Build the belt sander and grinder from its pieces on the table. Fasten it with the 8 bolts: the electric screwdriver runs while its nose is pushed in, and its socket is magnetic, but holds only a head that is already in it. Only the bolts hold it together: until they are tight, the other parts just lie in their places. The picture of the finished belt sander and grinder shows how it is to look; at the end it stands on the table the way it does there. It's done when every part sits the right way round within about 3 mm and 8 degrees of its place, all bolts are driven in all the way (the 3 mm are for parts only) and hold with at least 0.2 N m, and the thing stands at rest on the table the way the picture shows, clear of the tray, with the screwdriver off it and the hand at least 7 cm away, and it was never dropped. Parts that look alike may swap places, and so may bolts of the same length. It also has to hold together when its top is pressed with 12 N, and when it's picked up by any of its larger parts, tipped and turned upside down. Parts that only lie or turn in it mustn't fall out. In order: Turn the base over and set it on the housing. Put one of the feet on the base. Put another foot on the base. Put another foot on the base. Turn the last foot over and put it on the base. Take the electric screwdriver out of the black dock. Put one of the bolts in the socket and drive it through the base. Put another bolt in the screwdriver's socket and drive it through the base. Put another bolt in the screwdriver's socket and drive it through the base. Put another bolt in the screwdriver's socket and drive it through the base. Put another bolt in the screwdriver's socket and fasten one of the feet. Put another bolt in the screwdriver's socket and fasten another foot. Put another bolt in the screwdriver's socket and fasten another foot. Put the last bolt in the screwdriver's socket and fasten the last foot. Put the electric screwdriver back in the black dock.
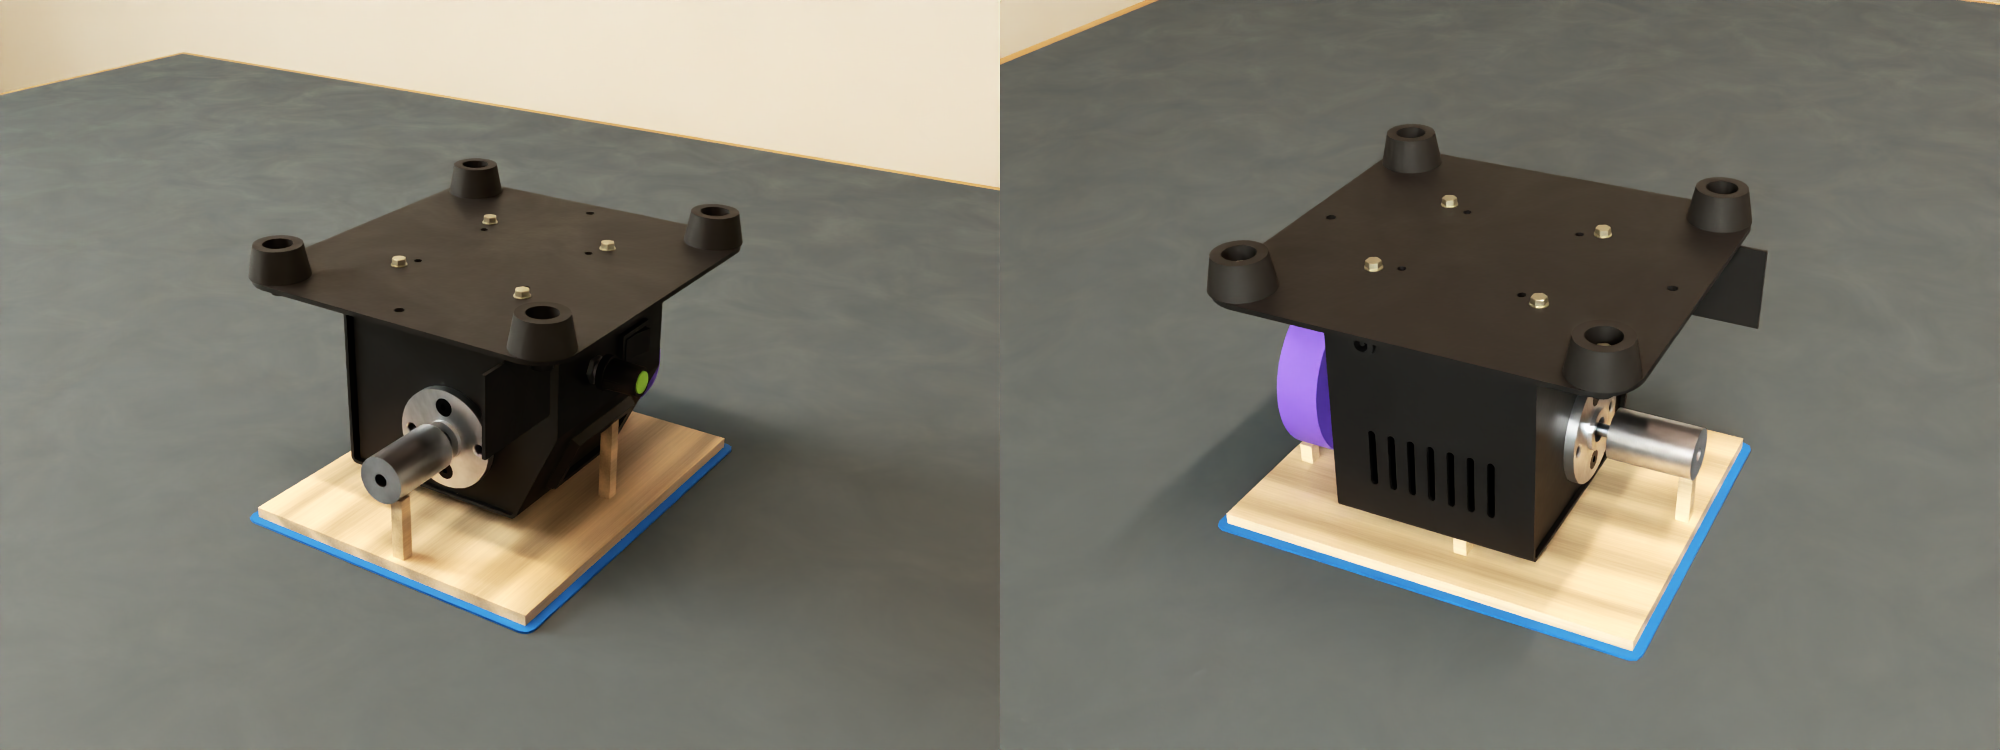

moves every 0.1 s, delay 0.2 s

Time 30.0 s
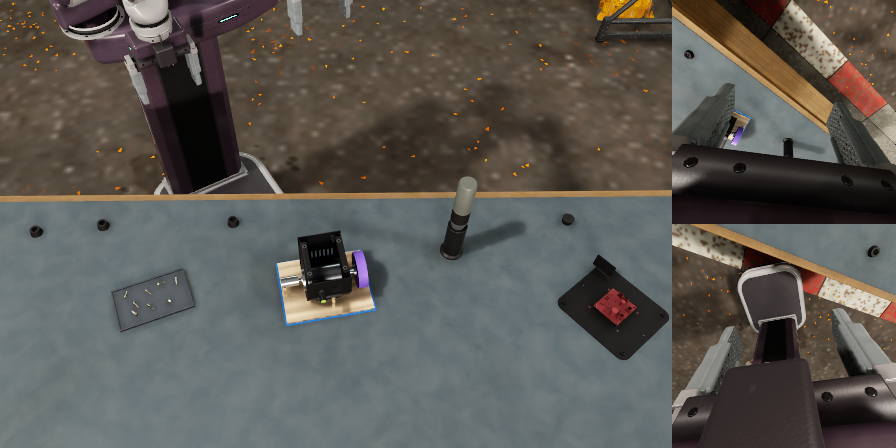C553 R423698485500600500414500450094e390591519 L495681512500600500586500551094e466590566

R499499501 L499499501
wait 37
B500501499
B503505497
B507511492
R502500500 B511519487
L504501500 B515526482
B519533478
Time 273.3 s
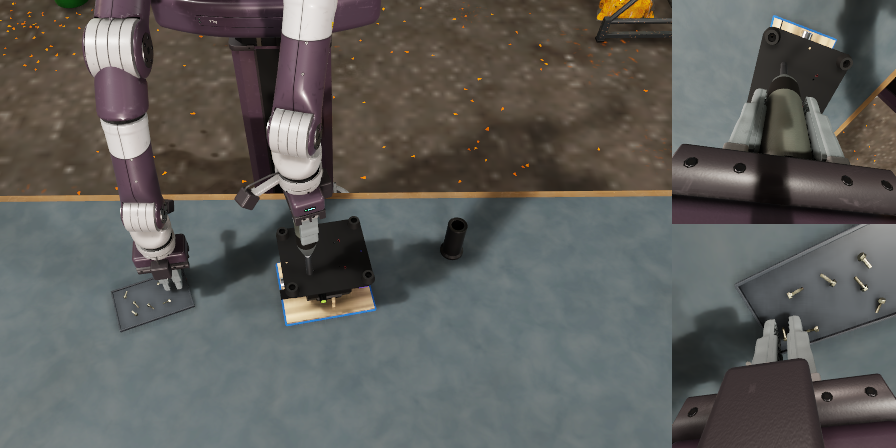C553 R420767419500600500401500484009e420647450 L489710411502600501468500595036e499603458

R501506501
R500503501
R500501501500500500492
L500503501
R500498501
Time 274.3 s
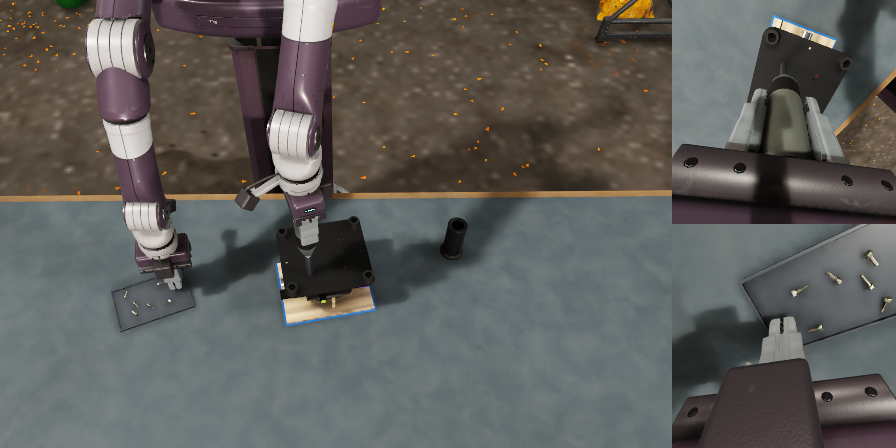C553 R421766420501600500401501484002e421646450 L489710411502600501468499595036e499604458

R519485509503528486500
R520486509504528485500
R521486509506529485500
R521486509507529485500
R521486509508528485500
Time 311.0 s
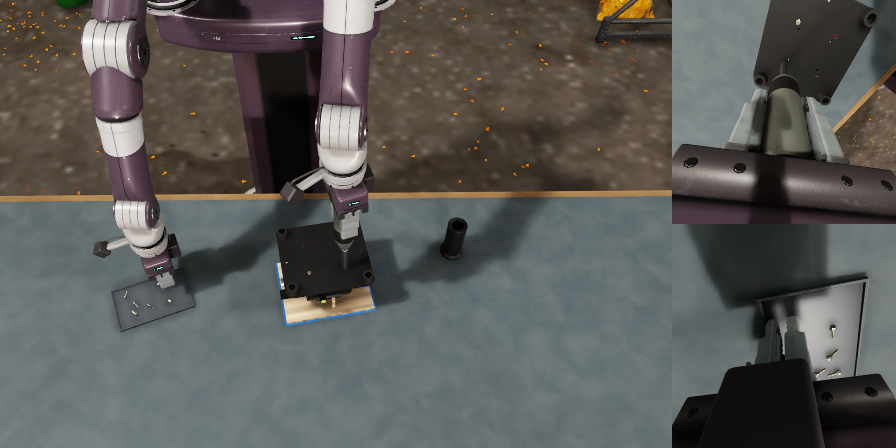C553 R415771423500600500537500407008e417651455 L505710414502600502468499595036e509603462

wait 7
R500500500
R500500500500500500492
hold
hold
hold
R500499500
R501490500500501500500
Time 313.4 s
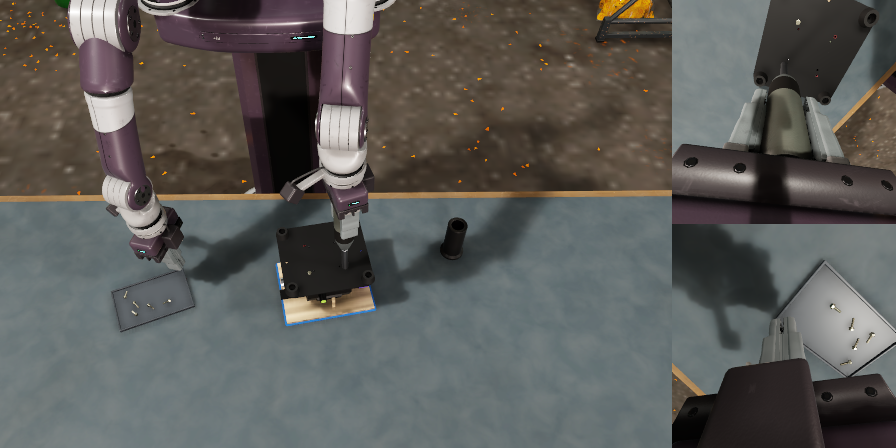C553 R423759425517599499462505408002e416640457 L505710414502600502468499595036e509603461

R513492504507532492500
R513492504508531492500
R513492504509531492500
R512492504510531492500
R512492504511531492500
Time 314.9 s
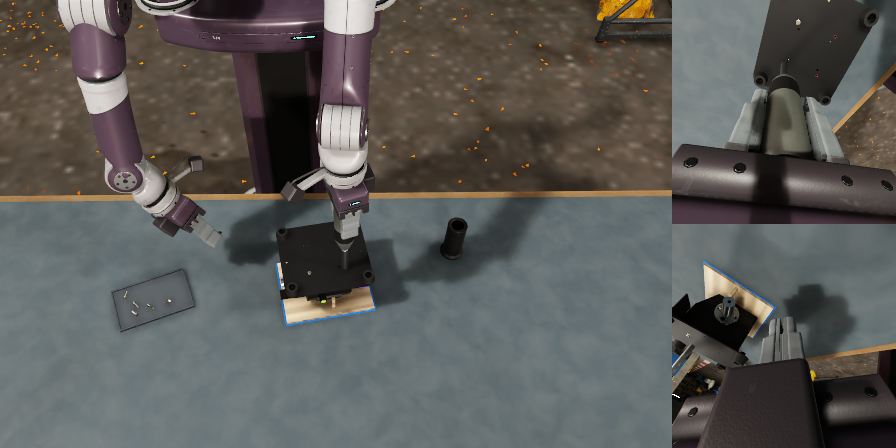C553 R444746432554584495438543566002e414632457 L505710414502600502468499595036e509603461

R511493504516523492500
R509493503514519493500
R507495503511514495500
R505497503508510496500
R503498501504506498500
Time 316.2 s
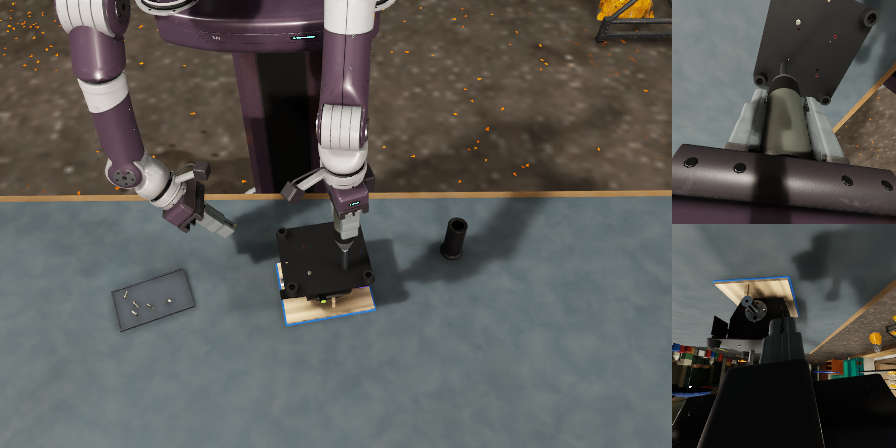C553 R450742433565576494487519597002e414632456 L505710414502600502468499595036e509603461

hold
hold
hold
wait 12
L500499501
L500494501
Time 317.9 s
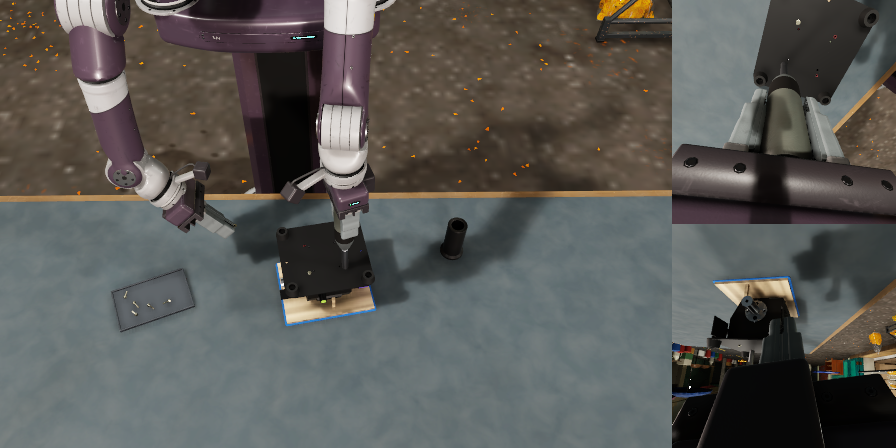C553 R450742433565576494487519597002e414632456 L505710414502600502468499595036e509603461

L500490501
R500499501 L500484501
L499477503499500502500
L497474508499500504500
L492471515497500509500
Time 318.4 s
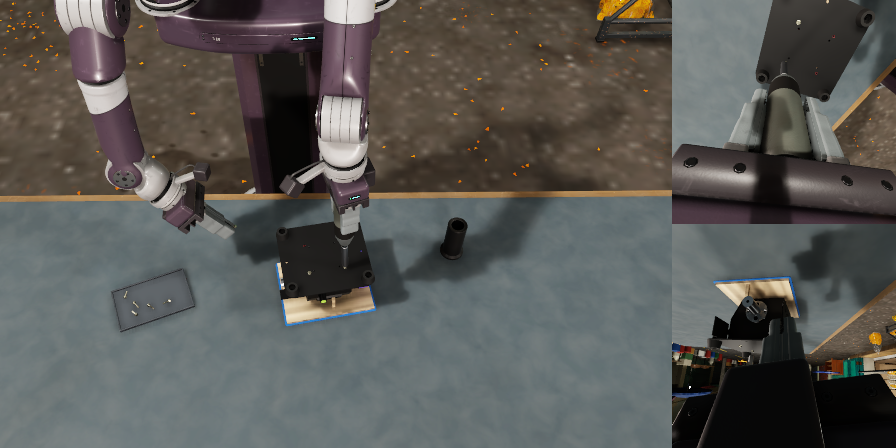C553 R450742433565576494487519597002e414632456 L505705413501600501468499595036e509601463

L485469523495500514500
L479476532495500518500
L474486539495500519500
L472496542495500520500
L473504542494500521500
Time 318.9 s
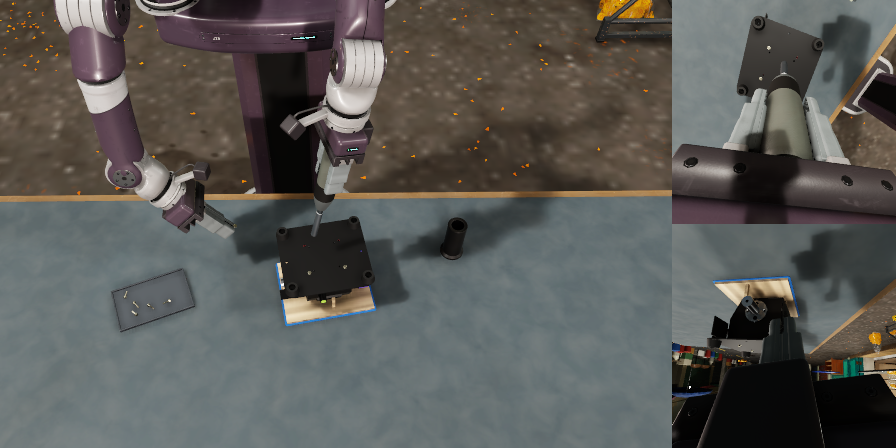C553 R450742433565576494487519597002e414632456 L497692425478597493468500595036e512587476

L479515534494500520500
L486526524495500518500
L491530514495500515500
L494529509496500512500
L495524508496500510500
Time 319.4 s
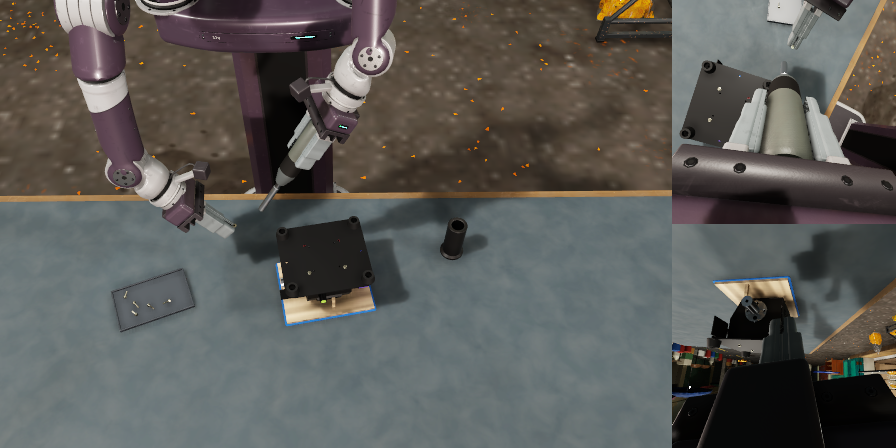C553 R450742433565576494487519597002e414632456 L485700442445582483468499595036e516587480

L496519509497500509500
L497513507498500507500
L499509505498500505500
L499505503
hold
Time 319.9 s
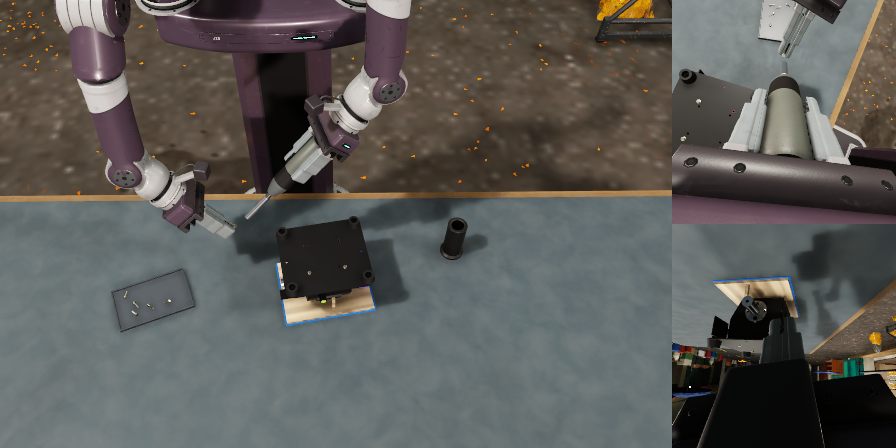C553 R450742433565576494487519597002e414632456 L482711445433571478468499595036e520602470

L500499502
hold
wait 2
L500499501500500501500
hold
hold
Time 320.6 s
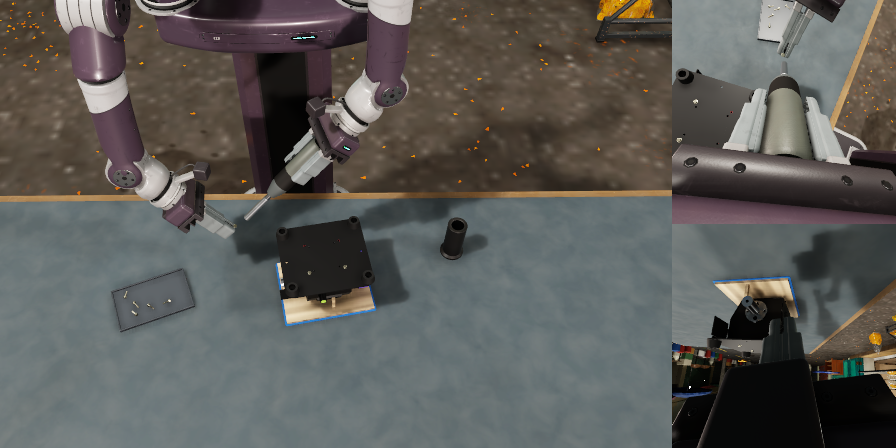C553 R450742433565576494487519597002e414632456 L482712445432570478468500595036e521604469

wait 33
L500498501
L495499498
L488501494
L488503494
L492502497
R500498501 L495502499
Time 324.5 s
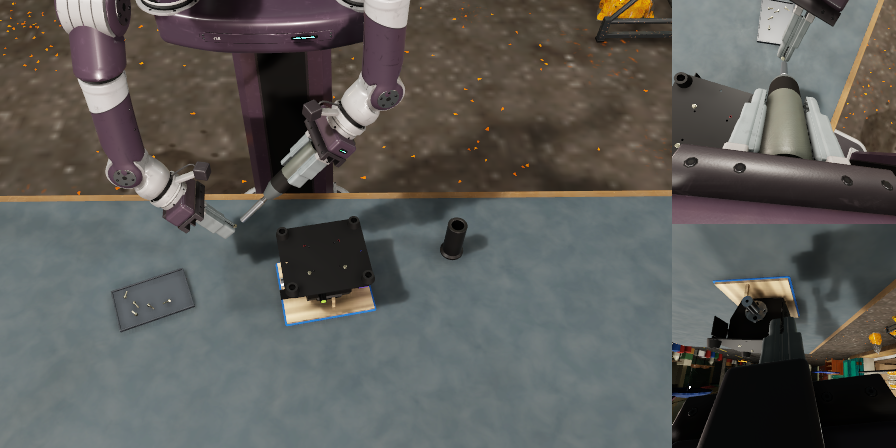C553 R450742433565576494487519597002e414632456 L480713444432570478469499595036e519605468

L496502500
L497502500
L496504500
L496503500
L497500499
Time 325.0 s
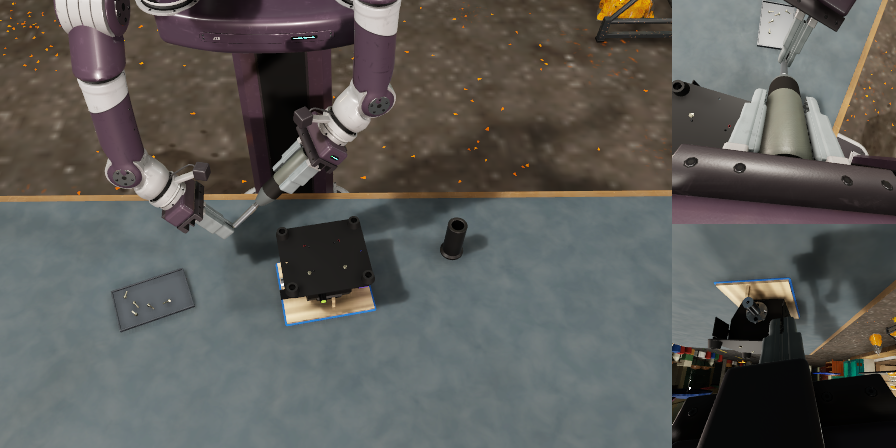C553 R450742433564576494487519597002e414632456 L477715442432569478468499595036e517607467

L499498500
L500498501
L501498502
L501497502
hold
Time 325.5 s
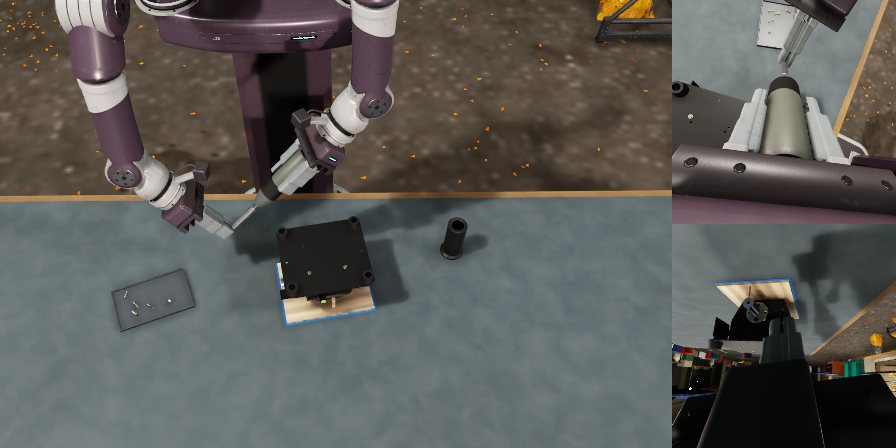C553 R450742433564576494487519597001e414631456 L476715442432570478468499595036e516607467

hold
hold
hold
hold
hold
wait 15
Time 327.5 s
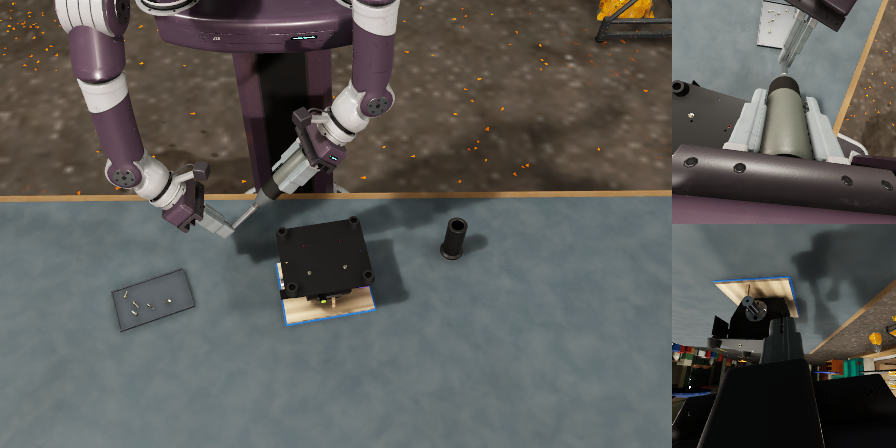C553 R450742433565576494487519597001e414631456 L476715442432570478468499595036e516607467

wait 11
R500500501500500500517
hold
hold
hold
hold
R493504498500499502500 L504495502
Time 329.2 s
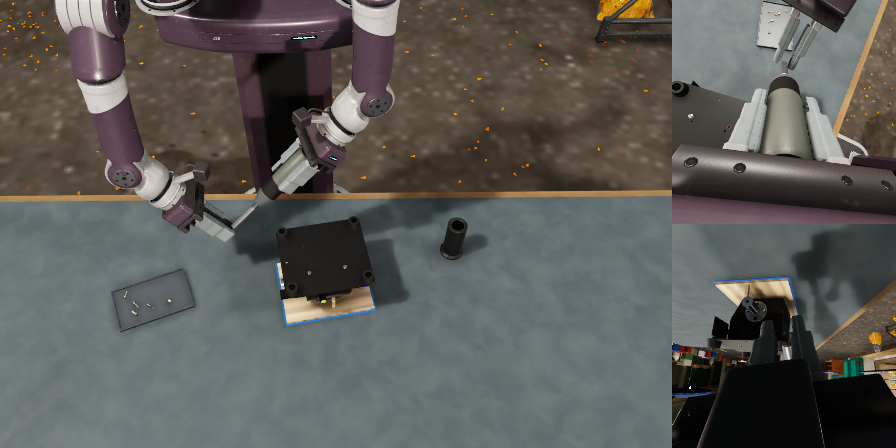C553 R450742433565576494487519597018e414632456 L476715442432570478468499595036e516607467

R484510493499498506500 L508490503500500500500
R474514485499496514500 L509485502501500496500
R464517478498493523500 L508481501503500490500
R458517473498491529500 L507478500506500484500
R456515471499491531496 L507475499507501480500
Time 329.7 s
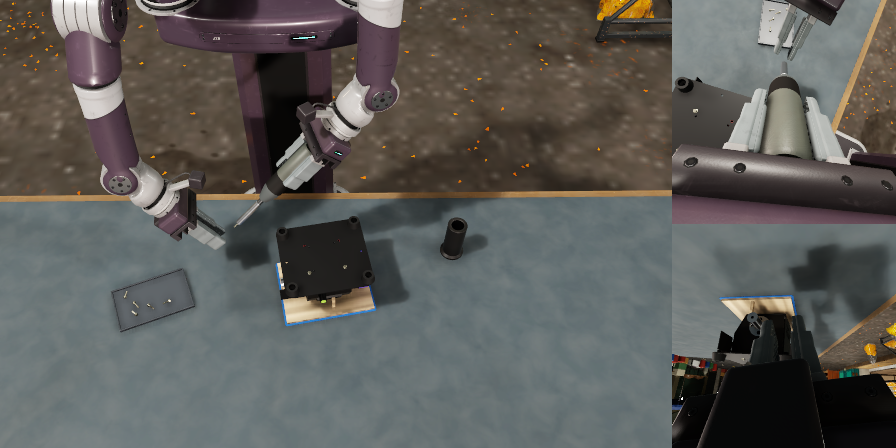C553 R444746430557582496481518597018e413633455 L479712442434572478468499595036e518603469

R459511472499492528500 L506475497507501480500
R464509476499493525500 L506476494506500481500
R470509480499494520500 L506480491505500480500
R479510484499496512500 L505487486505500480500
R487512490499499506500 L504493482505500481500
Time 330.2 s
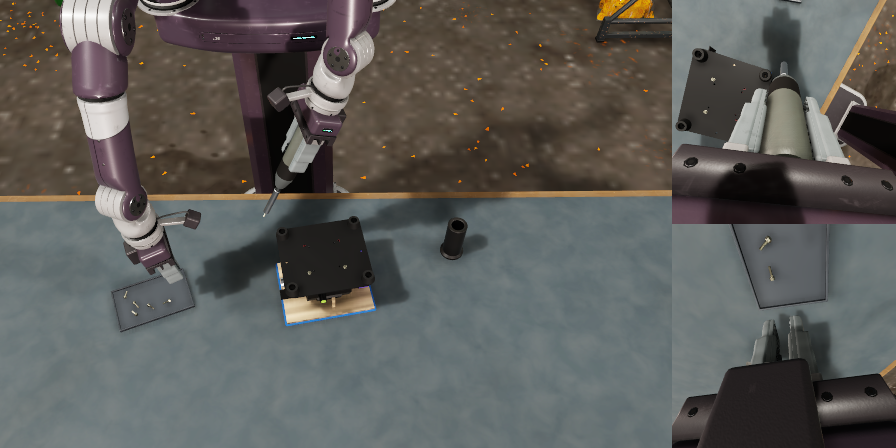C553 R422754415511599500460504592014e417636449 L483700442463592490469498595036e509585480

R494516496 L505496480504499483500
R499518500 L506497480503499486500
R501517501 L506498481502500490500
R502512501 L505499484501500494500
L503501488
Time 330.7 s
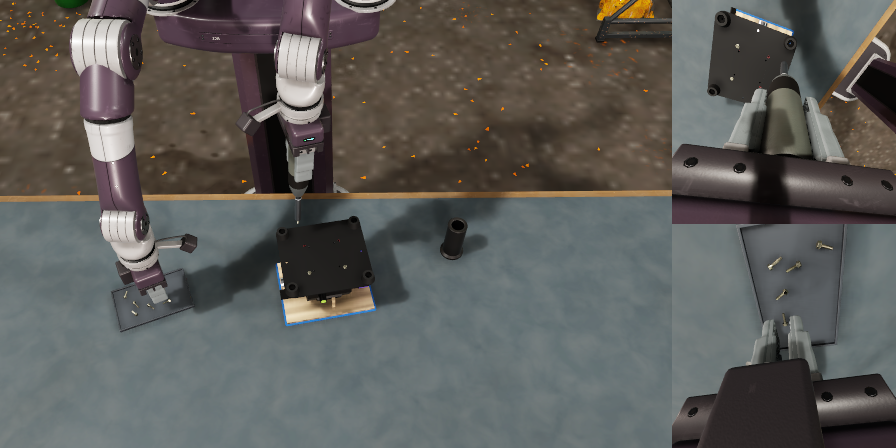C553 R415763410500600500457500590014e417646448 L486697432496600500468498595036e501587477

L501503493
R500498502 L500505498
R500499502 L500505501
hold
hold
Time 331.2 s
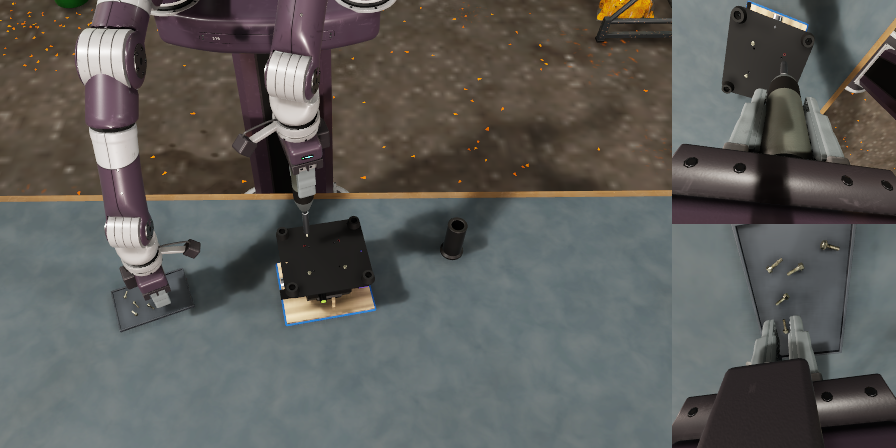C553 R416766410500600500457500590014e417649448 L488699426501600501468499595036e500591473

hold
hold
hold
hold
hold
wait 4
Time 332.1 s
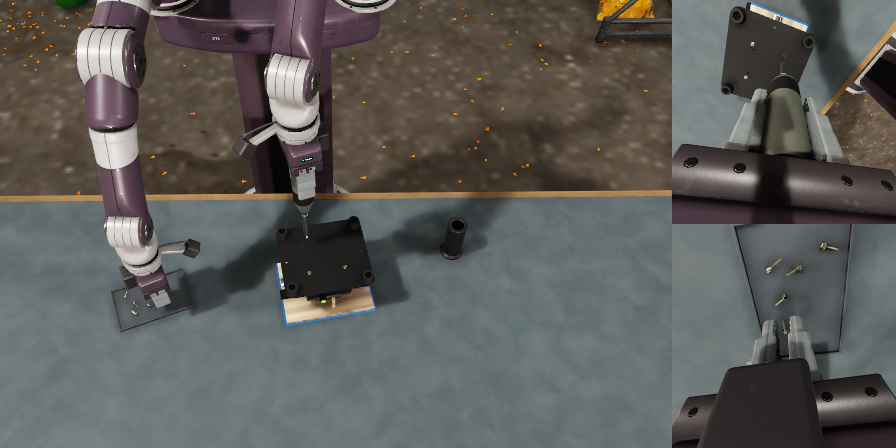C553 R416766410500600500457500590014e417649448 L488700426501600501468499595036e500592472

hold
hold
hold
hold
hold
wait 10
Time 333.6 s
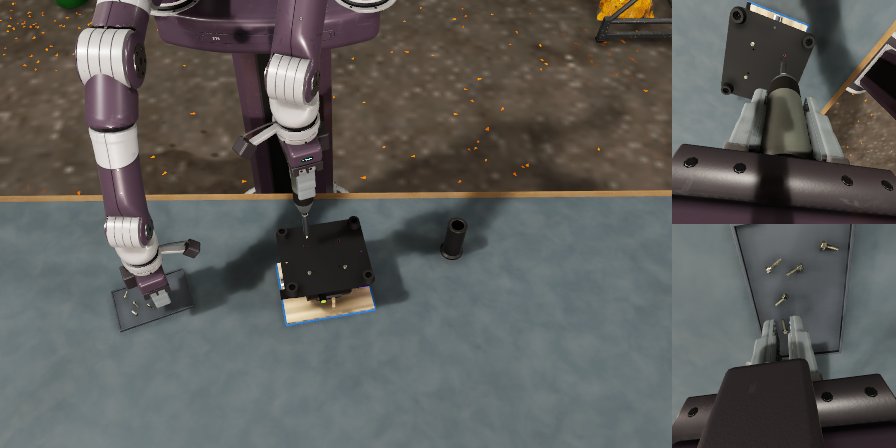C553 R416766410500600500457500590014e417649448 L488700426501600501468499595036e500592472

hold
hold
hold
hold
hold
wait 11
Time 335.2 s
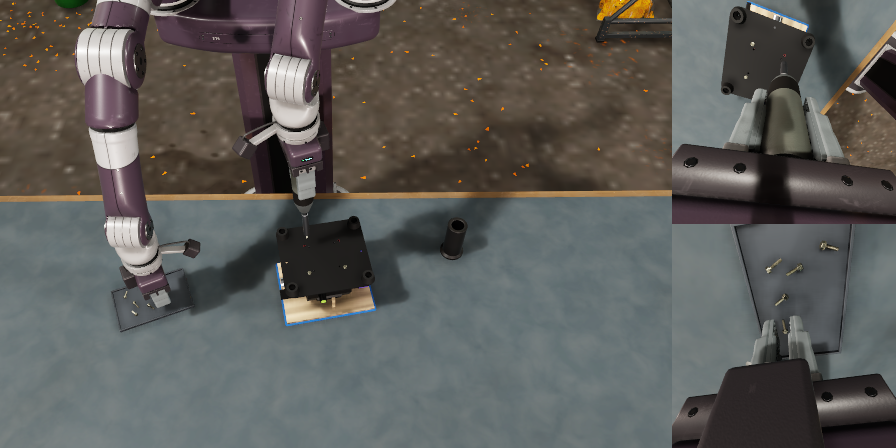C553 R416766410500600500457500590014e417649448 L488700426501600501468499595036e500592472

hold
L500499501
L497502500
L496505500
L498507500
L500507501
L500506501
L500504501
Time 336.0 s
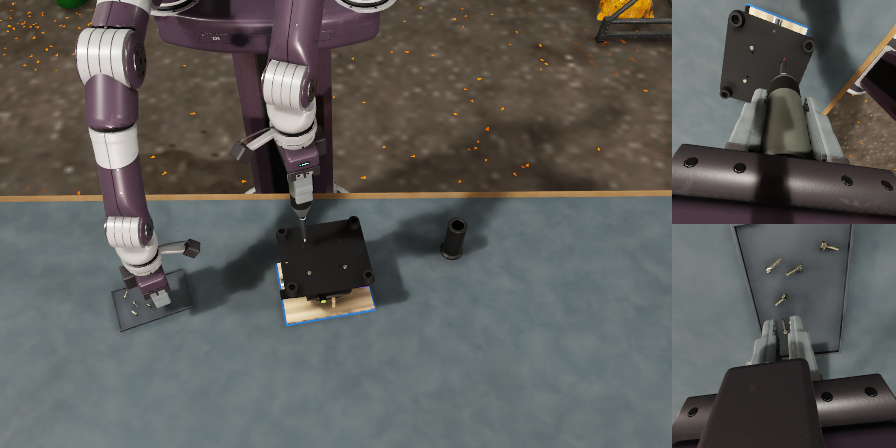C553 R416766410500600500457500590014e417649448 L486702426501600501468499595036e499594471

L500502501
L500501501
L500501501
L500501501
hold
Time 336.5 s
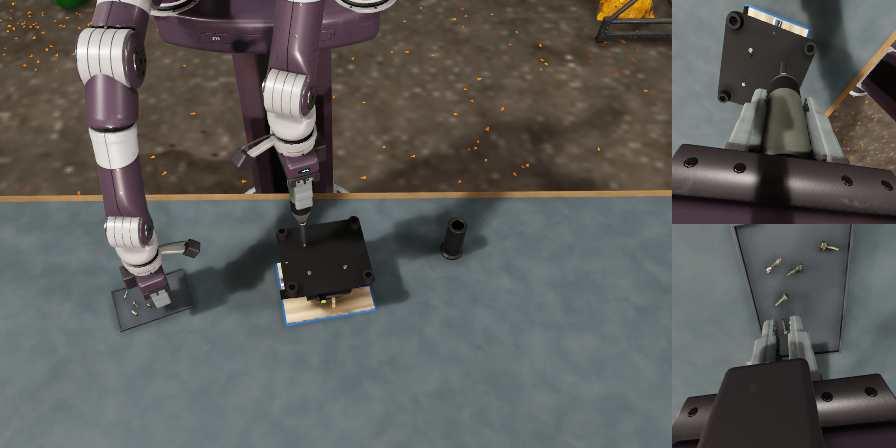C553 R416766410500600500457500590014e417649448 L486706426501600501468499595036e498596469

L500499501
hold
hold
hold
hold
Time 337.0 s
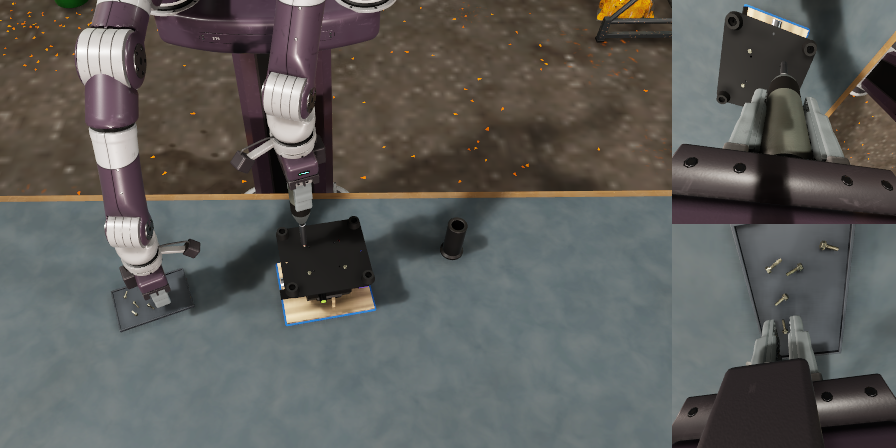C553 R416766410500600500457500590014e417649448 L486707426501600502468499595036e498596469

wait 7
L501500501
L501502501
L500502501
L500502501
L500502502
hold
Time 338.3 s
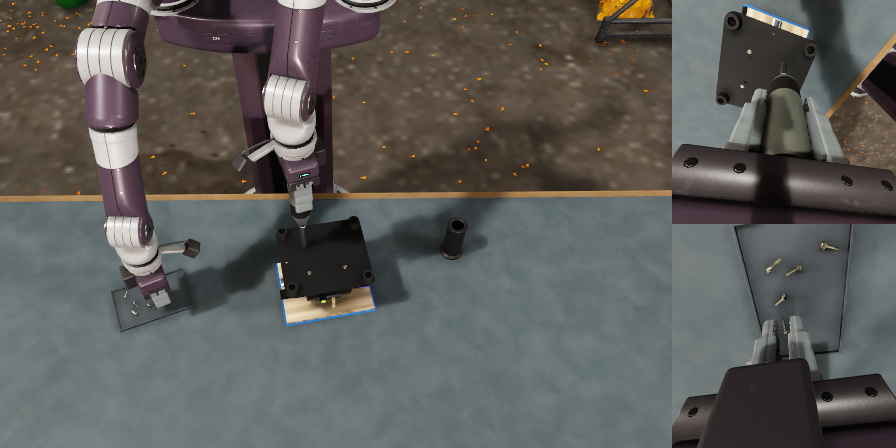C553 R416766410500600500457500590014e417649448 L486708426501600502468499595036e498597468

L501501501
hold
hold
L500502501
L500503501
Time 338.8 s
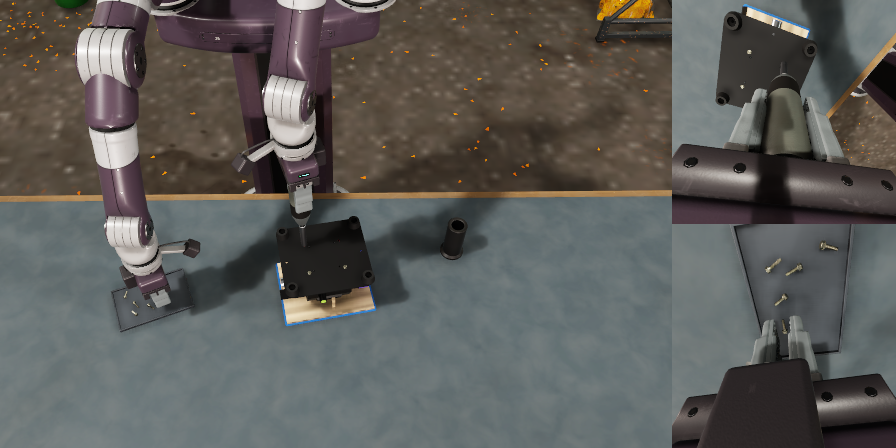C553 R416766410500600500457500590014e417649448 L486708426501600502468499595036e498597468

hold
hold
L501502502
hold
L501503501
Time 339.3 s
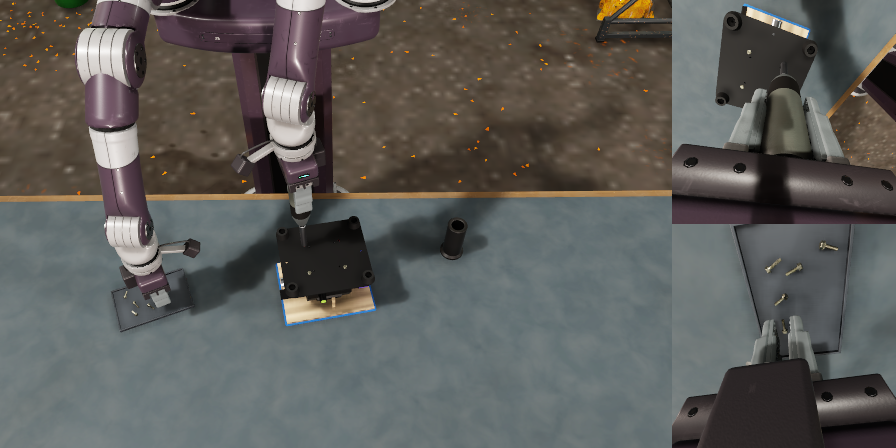C553 R416766410500600500457500590014e417649448 L486708426502600502468499595036e498598468

hold
hold
hold
hold
hold
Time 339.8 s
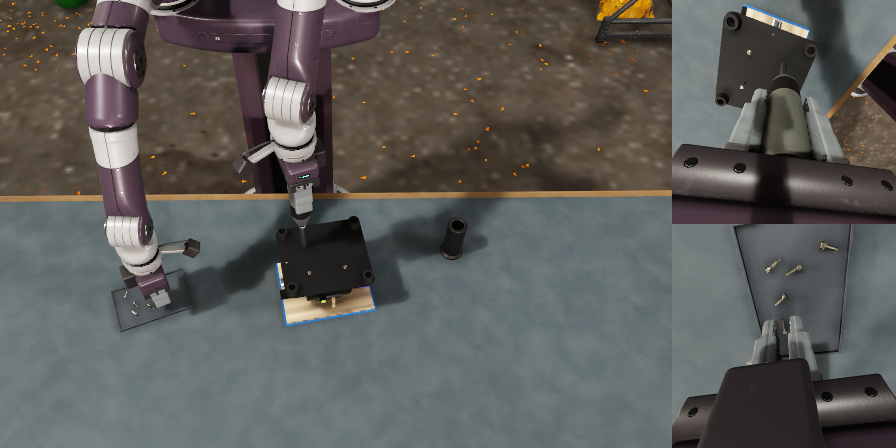C553 R416766410500600500457500590014e417649448 L486708426501600502468499595036e498598468

L500503502
hold
hold
hold
L501503501
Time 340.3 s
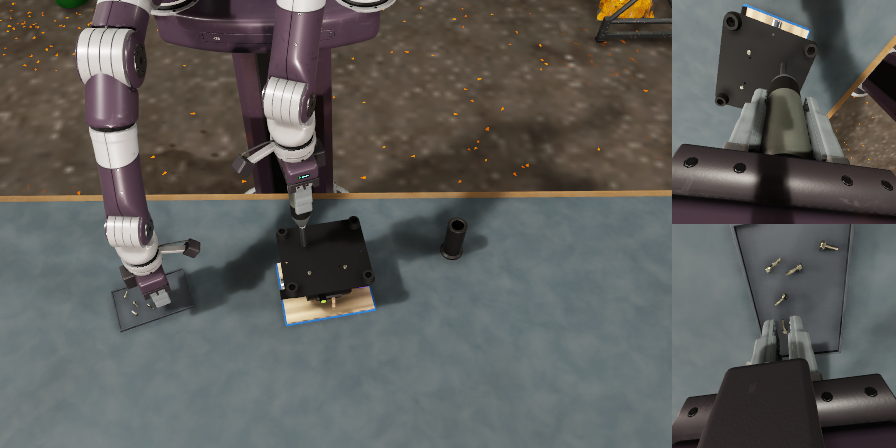C553 R416766410500600500457500590014e417649448 L486709426501600501468499595036e498598468

hold
hold
hold
hold
hold
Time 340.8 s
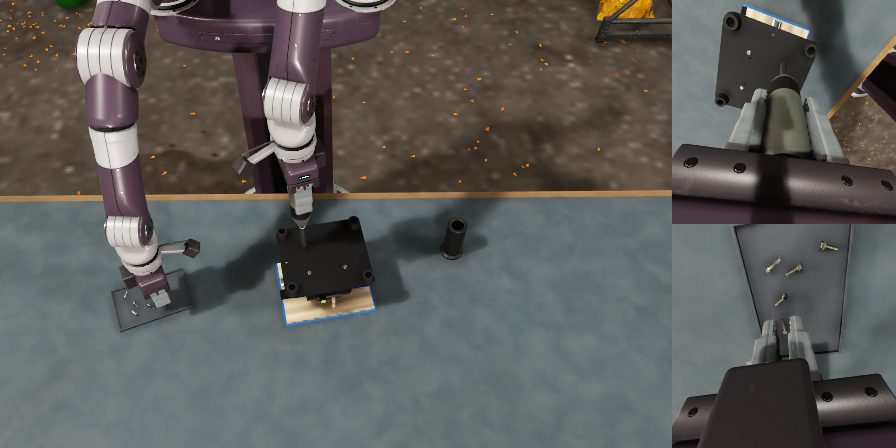C553 R416766410500600500457500590014e417649448 L486709426501600502468499595036e498598467

L501503502
hold
hold
hold
hold
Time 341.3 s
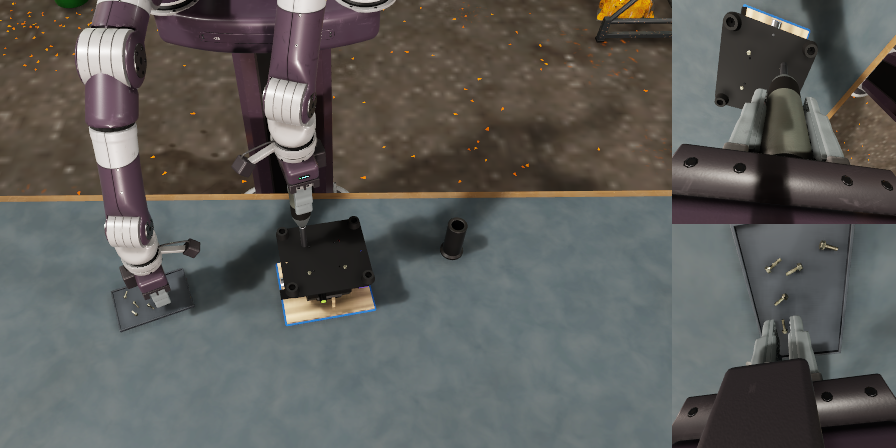C553 R416766410500600500457500590014e417649448 L486709426501600501468499595036e498598468

L501503501
hold
hold
hold
L501503502
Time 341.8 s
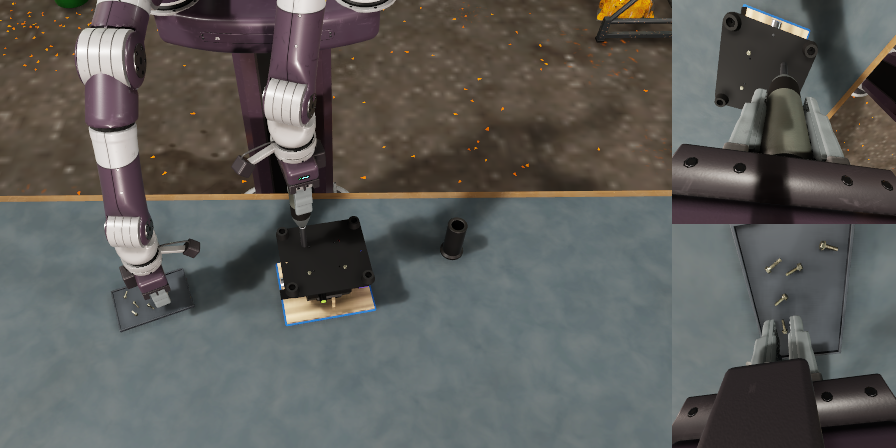C553 R416766410500600500457500590014e417649448 L486709426501600502468499595036e498598467

hold
hold
L501503501
hold
hold
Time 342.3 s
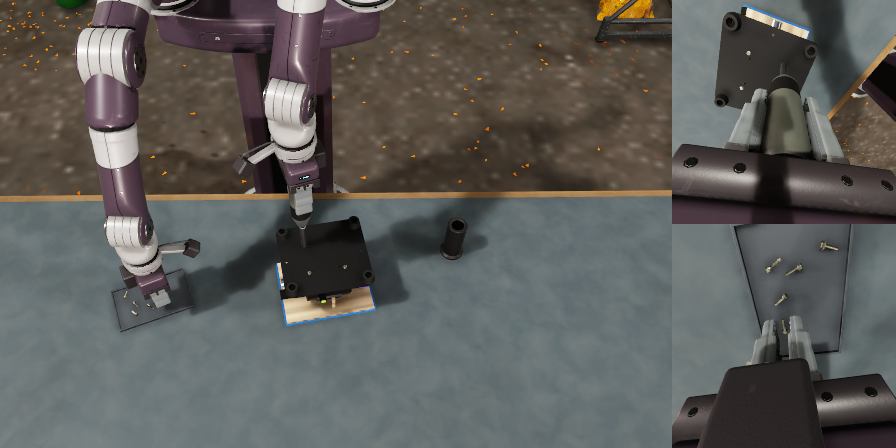C553 R416766410500600500457500590014e417649448 L486709426501600501468499595036e498598467

hold
hold
R501501500500499500496 L501503501
R501507500
R502511500500499500500 L501503502
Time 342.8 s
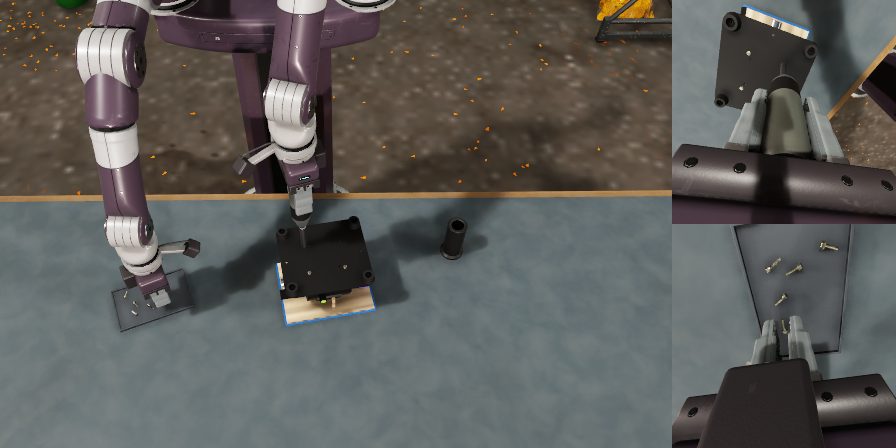C553 R416766410500600500457500590014e417649448 L486709426501600502468499595035e498598467

R502510500
R501507500
hold
R500501501500500500490
R500501501500500500500 L501503501
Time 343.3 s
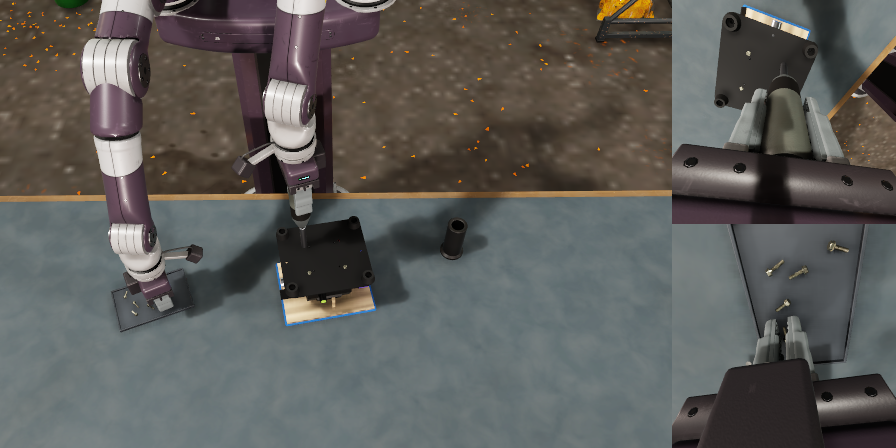C553 R416771410500600500456500590010e418654448 L486710426501600501468499595036e498598467

hold
L501503501
hold
hold
hold
